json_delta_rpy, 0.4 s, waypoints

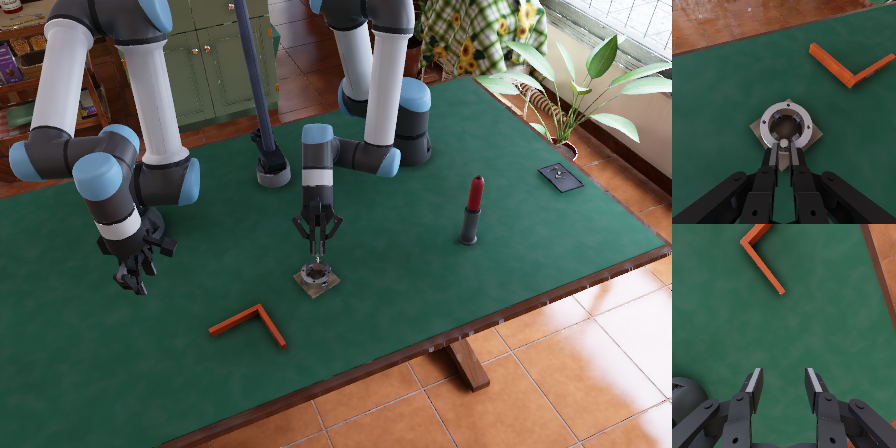R 430 -400 962, 1 0 -100, 87 -50 0, 46. L 380 -2 828, 59 -28 -76, -41 -91 2, 11. Camera 1264 -281 1825, -66 25 -71, 38 92 -4

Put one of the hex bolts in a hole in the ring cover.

{"right": {"position": {"x": -0.1, "y": -0.1, "z": 0.0}}, "left": {"position": {"x": -0.3, "y": 1.4, "z": -1.1}, "grip": 0.08}}
